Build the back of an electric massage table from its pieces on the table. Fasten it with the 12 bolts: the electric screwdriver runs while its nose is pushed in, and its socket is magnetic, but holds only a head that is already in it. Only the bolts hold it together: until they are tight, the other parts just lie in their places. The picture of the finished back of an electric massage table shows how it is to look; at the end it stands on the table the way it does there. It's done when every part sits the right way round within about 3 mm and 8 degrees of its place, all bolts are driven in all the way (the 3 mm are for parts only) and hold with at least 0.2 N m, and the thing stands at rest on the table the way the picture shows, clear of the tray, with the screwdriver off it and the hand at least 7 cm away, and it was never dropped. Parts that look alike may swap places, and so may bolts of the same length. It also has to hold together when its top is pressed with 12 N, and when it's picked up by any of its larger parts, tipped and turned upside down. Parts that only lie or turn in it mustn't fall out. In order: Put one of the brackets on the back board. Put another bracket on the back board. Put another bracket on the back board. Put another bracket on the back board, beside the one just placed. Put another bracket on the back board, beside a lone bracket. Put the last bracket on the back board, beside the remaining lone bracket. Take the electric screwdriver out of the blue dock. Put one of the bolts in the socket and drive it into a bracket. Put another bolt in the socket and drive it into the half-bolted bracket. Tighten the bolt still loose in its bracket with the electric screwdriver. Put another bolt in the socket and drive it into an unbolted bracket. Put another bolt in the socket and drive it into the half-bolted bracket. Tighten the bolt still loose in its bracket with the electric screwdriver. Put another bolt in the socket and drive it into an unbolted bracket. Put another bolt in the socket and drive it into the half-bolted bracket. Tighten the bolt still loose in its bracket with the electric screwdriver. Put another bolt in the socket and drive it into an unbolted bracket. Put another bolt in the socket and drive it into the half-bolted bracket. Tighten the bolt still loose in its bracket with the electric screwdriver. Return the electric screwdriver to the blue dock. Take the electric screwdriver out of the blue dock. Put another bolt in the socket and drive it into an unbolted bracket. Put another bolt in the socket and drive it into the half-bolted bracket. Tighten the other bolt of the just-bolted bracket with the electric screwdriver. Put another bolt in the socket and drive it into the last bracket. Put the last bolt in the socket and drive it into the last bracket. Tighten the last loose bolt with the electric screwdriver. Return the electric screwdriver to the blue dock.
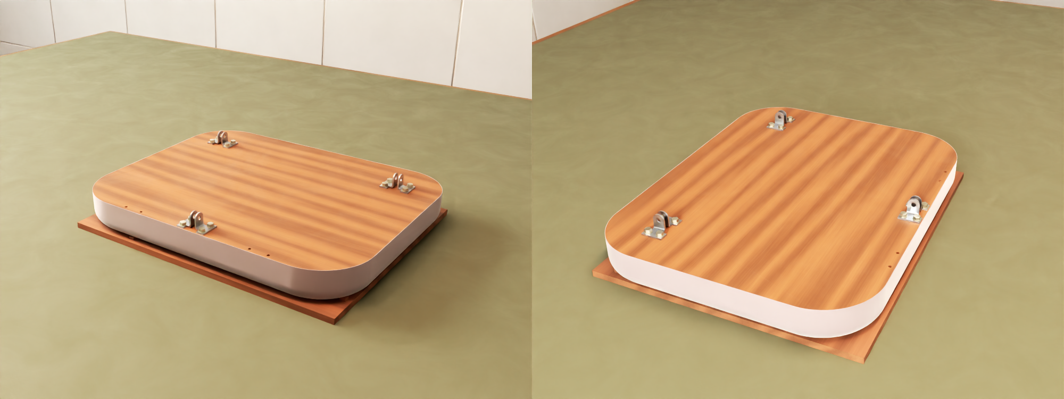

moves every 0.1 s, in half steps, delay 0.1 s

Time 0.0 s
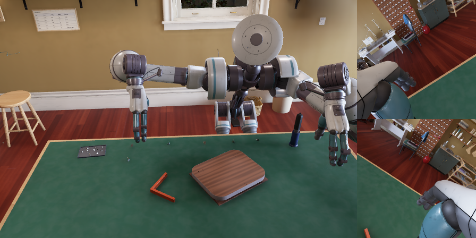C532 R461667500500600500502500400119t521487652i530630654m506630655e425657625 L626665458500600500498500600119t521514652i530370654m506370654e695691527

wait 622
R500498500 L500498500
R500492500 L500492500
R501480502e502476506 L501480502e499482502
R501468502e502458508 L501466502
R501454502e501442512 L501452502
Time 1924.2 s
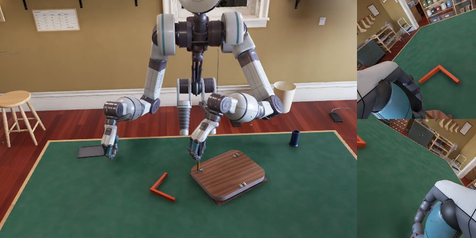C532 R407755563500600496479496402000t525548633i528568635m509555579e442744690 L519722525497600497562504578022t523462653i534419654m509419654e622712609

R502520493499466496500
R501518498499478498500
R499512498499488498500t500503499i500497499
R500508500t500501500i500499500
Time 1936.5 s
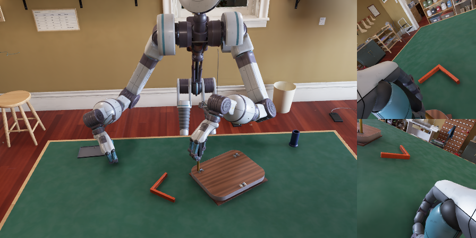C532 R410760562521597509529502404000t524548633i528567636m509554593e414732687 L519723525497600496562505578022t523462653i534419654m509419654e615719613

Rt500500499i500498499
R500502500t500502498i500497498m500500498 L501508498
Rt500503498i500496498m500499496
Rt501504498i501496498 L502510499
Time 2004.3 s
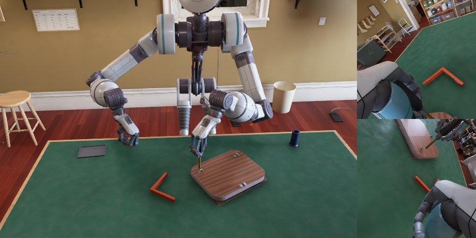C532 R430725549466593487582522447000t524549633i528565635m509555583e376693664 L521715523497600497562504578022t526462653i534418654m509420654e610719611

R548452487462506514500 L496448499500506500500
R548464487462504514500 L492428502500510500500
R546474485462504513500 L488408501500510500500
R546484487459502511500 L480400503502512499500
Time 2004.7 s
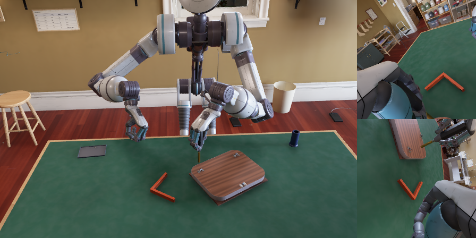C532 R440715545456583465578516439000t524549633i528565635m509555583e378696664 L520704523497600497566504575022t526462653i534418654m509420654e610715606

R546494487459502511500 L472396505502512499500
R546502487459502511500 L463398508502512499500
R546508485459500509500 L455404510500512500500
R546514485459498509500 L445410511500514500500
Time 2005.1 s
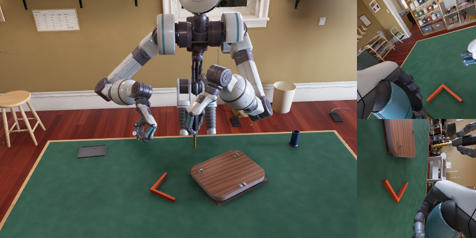C532 R449713542450567445576504435000t524549633i528565635m509555583e385707668 L514683524497600498572503569022t526461653i534418654m509420654e604705595

R544516486459498509500 L433422514500514500500
R546518485458498507500 L423432515502512499500
R545518483458498507500 L414450517502512499500
R545516483459498509500 L407466517500512500500
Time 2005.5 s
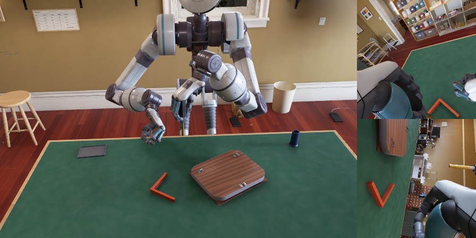C532 R459715537447544427576487437000t524550633i528565635m509555583e402724679 L497667528498600499579503562022t526461653i534418654m509420654e589693584

R544514486461498509500t500502499 L406490520501512502500
R538512487465498508500 L408510519501512502500
R530512490472498505500 L417536516500512500500
R521510492481498505500 L430554515498512501500
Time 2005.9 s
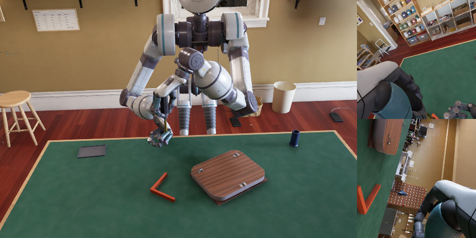C532 R467716534446523419578476442000t524550633i528565635m509555583e420736688 L479669531498600500584502554022t526461653i534418654m509420654e577691582

R511508495490498503500 L447564510499512502500
R505504496494498502500 L465562508501510502500
L481550505501506502500
L492534502500504500500
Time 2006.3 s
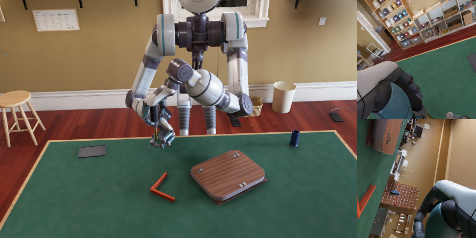C532 R469717533447518417578474444000t524550633i528565635m509555583e425738690 L470682533498600500587502549022t526461653i534418654m509420654e574696586

L498514501
hold
L501498502
hold
Le510496497
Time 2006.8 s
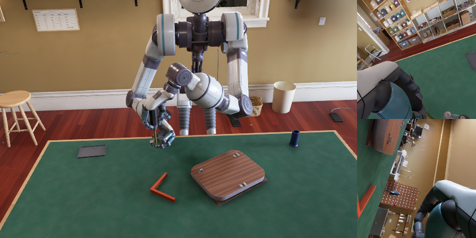C532 R469717533447518417579474444000t524550633i528565635m509555583e425738690 L470684533498600500588502548022t526461653i534418654m509420654e574697587

hold
hold
hold
hold
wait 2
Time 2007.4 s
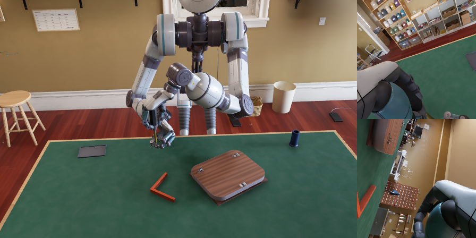C532 R469717533447518417579474444000t524550633i528565635m509555583e425738690 L470684533498600500588502548022t526461653i534418654m509420654e575697586

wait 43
L500500500
L501504502501496502500
L501510502501492502500
L501514504500490500500
L501514504500490500500
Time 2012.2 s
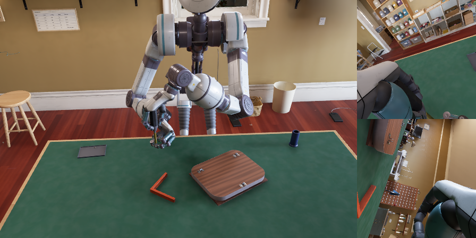C532 R469717533447518417579474444000t524550633i528565635m509555583e425738690 L470686533497600500586503552022t525461653i534418654m509420654e576699587

L501512502500492500500
L500508500
L501504502
L501504502
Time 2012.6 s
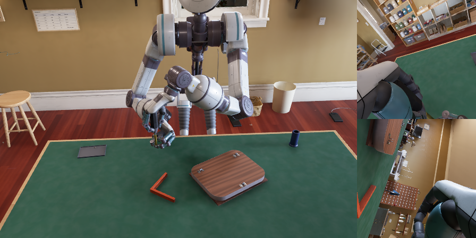C532 R469717533447518417579474444000t524550633i528565635m509555583e425738690 L470688534497600500584503555022t525461653i534418654m509420654e576700588

hold
L500500500500498500500
L500500500500492500500
L501500502500486500500
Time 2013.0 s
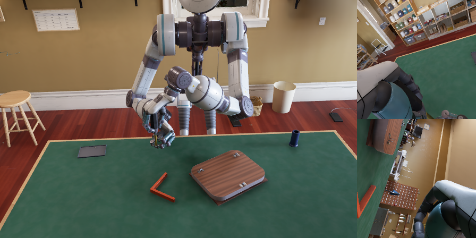C532 R469717533447518417579474444000t524550633i528565635m509555583e425738690 L470689534497600500582502557022t525461653i534418654m509420654e576701589

L501498502500486500500
L499498502
L499500502500502500500
R502498499 L498500501500512500500
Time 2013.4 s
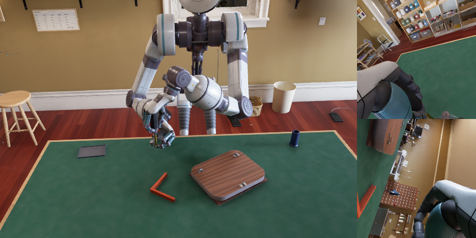C532 R469717533447518417579474444000t524550633i528565635m509555583e425738690 L470689534497600500579503561022t525461653i534418654m509419654e575701589

L499500498500520500500
L501498496500524500500
Rt500503498 L501498498500522500500
hold
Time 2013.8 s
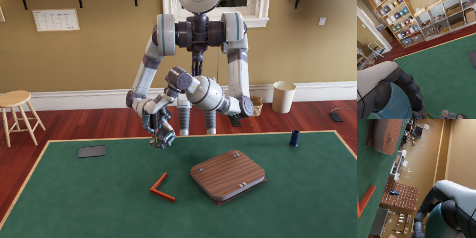C532 R469717533447518417579474444000t524550633i528565635m509555583e425738690 L470689534497600500587502548022t525462653i534418654m509419654e576700588

L502498501501500502500
Rt500504498i500497499m500500499 L501500502501490502500
Rm500501498 L501500502500486500500
Rm500501497 L499498502500486500500
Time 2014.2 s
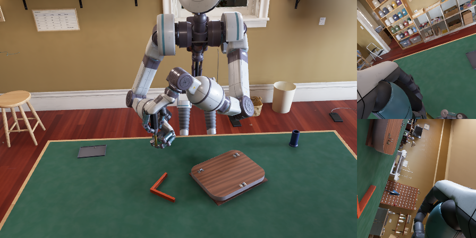C532 R469717533447518417579474444000t524549633i528565635m509555583e425738690 L470689534497600500586503551022t525462653i534418654m509419654e577700589

Rt500503498i500498499
Rm500499500 L500496500
Rm500499502 L500492500
L500488500
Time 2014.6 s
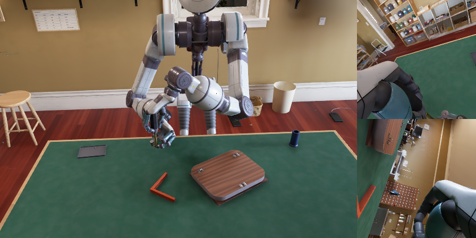C532 R469717533447518417579474444000t524549633i528564635m509555581e425738690 L470689534497600500584503555022t525461653i534418654m509419654e576701589

Rm500500502 L500484500
Rt501503499 L499482498t500474491
Ri500498499 L498482499
R500502500i500497499m500500499 L499484498
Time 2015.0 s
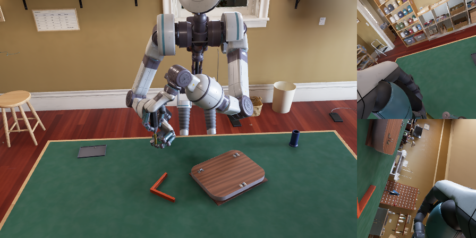C532 R469717533447518417579474444000t524550633i528564634m509555583e425738690 L470686534497600500584503555022t525461653i534418654m509419654e575699588

Rt501504498i501497499m500501498 L499486498
Rm500501497 L499490498
hold
Ri500497499
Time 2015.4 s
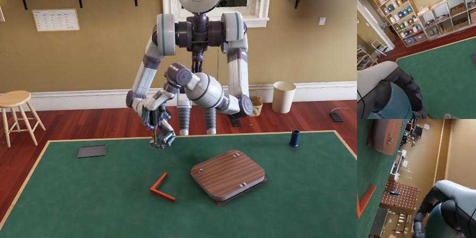C532 R469717533447518417579474444000t524550633i529563634m509556580e425738690 L470684533497600500584503555022t525461653i534418654m509419654e575698587

Rm500500499
hold
Rt501504498i500498499m500500501
hold
Rm500500502
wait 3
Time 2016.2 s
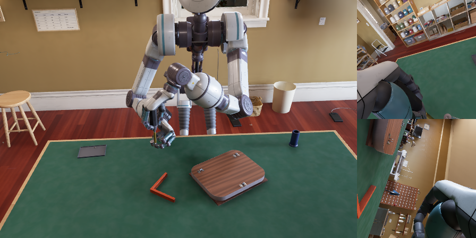C532 R469717533447518417579474444000t524550633i528563635m509556581e425738690 L470684533497600500584503555022t525461653i534418654m509419654e575698587

hold
hold
hold
hold
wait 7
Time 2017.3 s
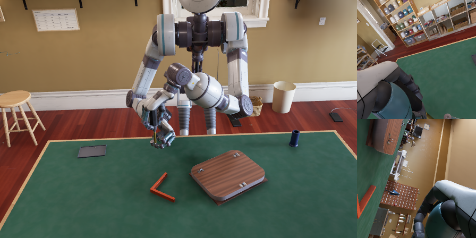C532 R469717533447518417579474444000t524550633i528563635m509556581e425738690 L470684533497600500584503555022t525461653i534418654m509419654e575698587

hold
Lt501474490
hold
Lt501474491
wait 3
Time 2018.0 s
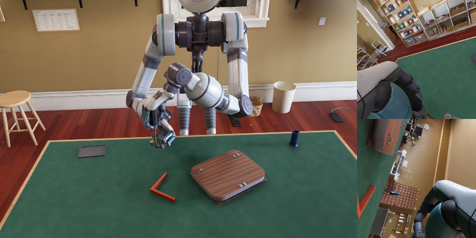C532 R469717533447518417579474444000t524550633i528563635m509556581e425738690 L470684533497600500584503555022t525461653i534418654m509419654e575698587

hold
hold
hold
hold
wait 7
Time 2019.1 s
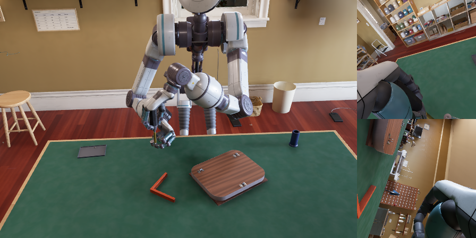C532 R469717533447518417579474444000t524550633i528563635m509556581e425738690 L470684533497600500584503555022t525462653i534418654m509419654e575698587

hold
hold
hold
hold
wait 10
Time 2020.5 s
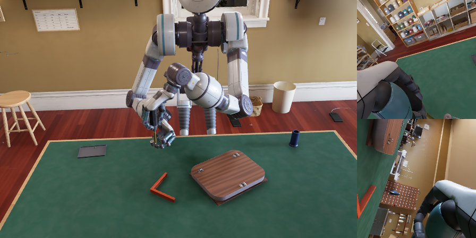C532 R469717533447518417579474444000t524550633i528563635m509556581e425738690 L470684533497600500584503555022t525462653i534418654m509419654e575698587

hold
hold
hold
hold
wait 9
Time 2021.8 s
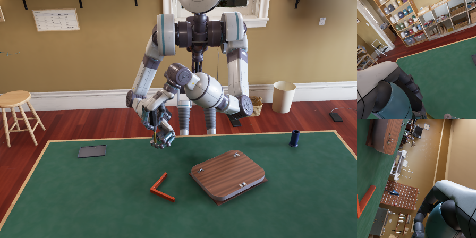C532 R469717533447518417579474444000t524550633i528563635m509556581e425738690 L470684533497600500584503555022t525462653i534418654m509419654e575698587

hold
hold
hold
hold
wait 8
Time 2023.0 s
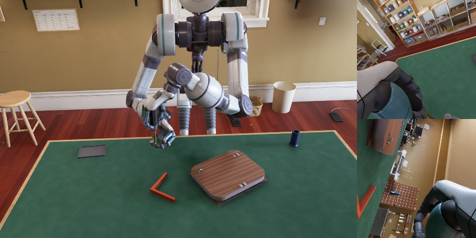C532 R469717533447518417579474444000t524550633i528563635m509556581e425738690 L470684533497600500584503555022t525462653i534418654m509419654e575698587

hold
hold
hold
hold
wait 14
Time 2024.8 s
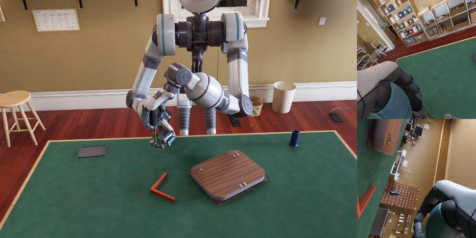C532 R469717533447518417579474444000t524550633i528563635m509556581e425738690 L470684533497600500584503555022t525462653i534418654m509419654e575698587

hold
hold
hold
hold
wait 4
